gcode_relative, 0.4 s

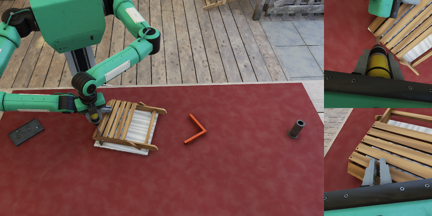R 520 22 95, 2 82 -57, 100 -3 0, 8. L 643 -58 213, -1 0 -100, 3 100 0, 34. Base. Camera 1401 -94 1136, -58 27 -77, 41 91 1

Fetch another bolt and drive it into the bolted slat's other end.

T1 G91 G1 X0.4 Y0.0 Z-0.2 A0.0 B0.0 C0.0 S9.1
T2 G91 G1 X-0.5 Y-0.5 Z11.7 A0.0 B0.0 C0.0 S0.3
